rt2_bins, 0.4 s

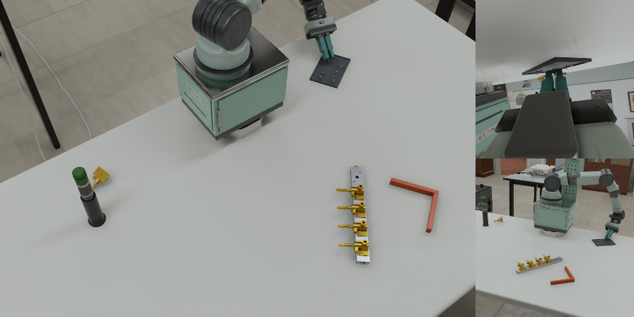R -20 402 29, 80 -22 -56, 26 97 0, 8. Camera 962 -648 1276, -50 35 -79, 57 82 0

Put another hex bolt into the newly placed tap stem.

0 156 105 157 172 130 93 255
